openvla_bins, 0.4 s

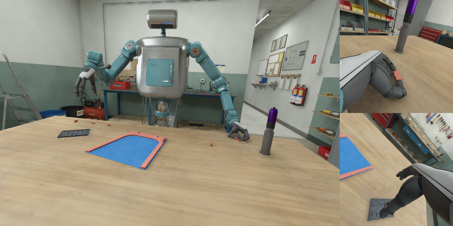R -447 -110 840, -4 97 24, -18 23 -96, 96, tips 15 -12 123, 21 106 124, 4 106 125. L 391 159 904, -54 69 -49, -77 -17 62, 21, tips 17 -22 106, 17 -72 108, 6 -43 74. Base. Camera 353, 4 -97 -24

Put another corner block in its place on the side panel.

128 128 128 128 128 128 255 128 128 128 128 128 128 128 128 128 128 128 128 128 128 128 40 129 124 128 129 132 128 128 128 129 128 128 128
